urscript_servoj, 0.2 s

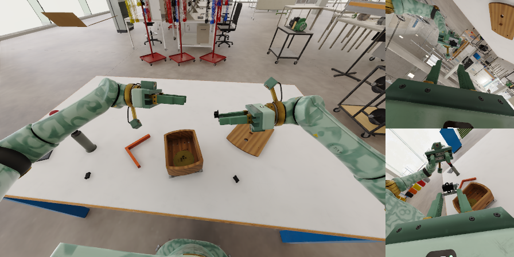R joints 56 46 -44 111 137 -61 -10, 466 -57 1031, -1 98 -22, 90 -9 -43, 34. L joints 63 50 -51 107 157 -54 -25, 486 71 1077, 0 -100 -3, 87 2 -49, 39. Torso joints 266. Base. Head 6 48. Camera 175 8 1300, 67 6 -74, 10 -100 0
servoj([0.9713, 0.7991, -0.7697, 1.9443, 2.3833, -1.0571, -0.1790]) # right
rq_move(176) # right
servoj([1.0946, 0.8644, -0.8881, 1.8621, 2.7322, -0.9361, -0.4337]) # left
rq_move(164) # left
set_torso([0.266])
set_base([0.000, 0.000, 0.0000])
set_head([0.0960, 0.8329])

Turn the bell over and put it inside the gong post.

servoj([0.9464, 0.6940, -0.7347, 1.9004, 2.4146, -0.9864, -0.2145]) # right
rq_move(198) # right
servoj([1.0564, 0.8044, -0.8501, 1.8637, 2.6799, -0.9109, -0.4040]) # left
set_base([0.000, 0.000, 0.0005])
